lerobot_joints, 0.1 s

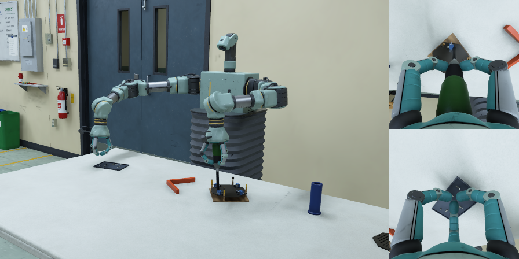R joints 86 45 -103 66 -109 78 -25, 614 -379 61, 13 4 -99, -91 -40 -13, 10, tips 0 -13 132, 11 7 133, -11 6 133. L joints 91 38 -96 73 -126 106 -57, 598 297 138, 1 8 -100, 51 -86 -7, 23, tips 0 20 131, 17 -10 132, -17 -9 132. Torso joints 333. Base. Camera 1810 1041 538, -80 -57 -18, -58 81 3
{"right_j1.pos": 86.0, "right_j2.pos": 45.3, "right_j3.pos": -102.9, "right_j4.pos": 66.3, "right_j5.pos": -109.0, "right_j6.pos": 78.4, "right_j7.pos": -24.8, "right_grip.pos": 7, "right_thumb_x.pos": 0.0, "right_thumb_y.pos": -12.9, "right_thumb_z.pos": 132.4, "right_index_x.pos": 11.2, "right_index_y.pos": 6.6, "right_index_z.pos": 132.8, "right_middle_x.pos": -11.0, "right_middle_y.pos": 6.3, "right_middle_z.pos": 132.7, "left_j1.pos": 90.9, "left_j2.pos": 37.6, "left_j3.pos": -95.7, "left_j4.pos": 73.5, "left_j5.pos": -125.6, "left_j6.pos": 105.8, "left_j7.pos": -56.9, "left_grip.pos": 16, "left_thumb_x.pos": 0.0, "left_thumb_y.pos": 20.2, "left_thumb_z.pos": 131.3, "left_index_x.pos": 16.9, "left_index_y.pos": -10.2, "left_index_z.pos": 131.6, "left_middle_x.pos": -16.8, "left_middle_y.pos": -9.4, "left_middle_z.pos": 131.6, "t1.pos": 332.9, "forward.pos": 0.0, "left.pos": 0.0, "turn_left.pos": 0.0}

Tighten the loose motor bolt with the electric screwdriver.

{"right_j1.pos": 86.0, "right_j2.pos": 45.2, "right_j3.pos": -102.9, "right_j4.pos": 66.2, "right_j5.pos": -109.0, "right_j6.pos": 78.4, "right_j7.pos": -24.9, "right_grip.pos": 7, "right_thumb_x.pos": 0.0, "right_thumb_y.pos": -13.1, "right_thumb_z.pos": 132.5, "right_index_x.pos": 11.2, "right_index_y.pos": 6.7, "right_index_z.pos": 132.7, "right_middle_x.pos": -11.2, "right_middle_y.pos": 6.3, "right_middle_z.pos": 132.6, "left_j1.pos": 89.8, "left_j2.pos": 37.6, "left_j3.pos": -95.6, "left_j4.pos": 73.2, "left_j5.pos": -125.8, "left_j6.pos": 104.8, "left_j7.pos": -56.6, "left_grip.pos": 6, "left_thumb_x.pos": 0.0, "left_thumb_y.pos": 4.4, "left_thumb_z.pos": 120.2, "left_index_x.pos": -5.7, "left_index_y.pos": 3.5, "left_index_z.pos": 112.0, "left_middle_x.pos": 5.2, "left_middle_y.pos": 2.9, "left_middle_z.pos": 112.0, "t1.pos": 332.9, "forward.pos": 0.0, "left.pos": -0.1, "turn_left.pos": 0.0}
